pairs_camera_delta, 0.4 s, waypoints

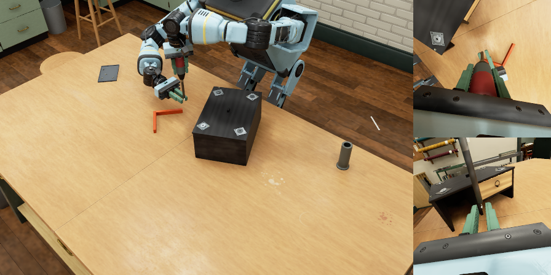R -102 -164 1827, 71 53 -46, -70 50 -50, 16. L -104 -271 1724, 6 75 66, -98 16 -9, 36. Base. Camera 1210, -6 -74 -67

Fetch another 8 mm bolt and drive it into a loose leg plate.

R: position x=-65 y=-41 z=+52 rotation rx=+19.4 ry=+5.2 rz=-1.1 grip=-7 | L: position x=+21 y=-36 z=-30 rotation rx=+0.4 ry=+4.6 rz=+4.1 grip=-35
